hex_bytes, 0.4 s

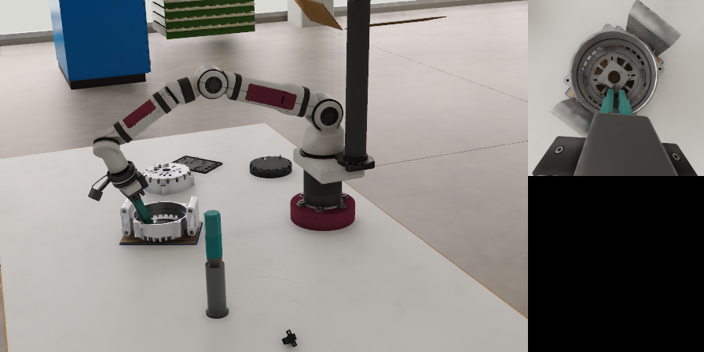R -305 759 1644, 30 93 21, 51 3 -86, 8. Camera 1561, -1 36 93, 100 2 0

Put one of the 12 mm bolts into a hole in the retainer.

7F07F98277FC7F37FFFF1
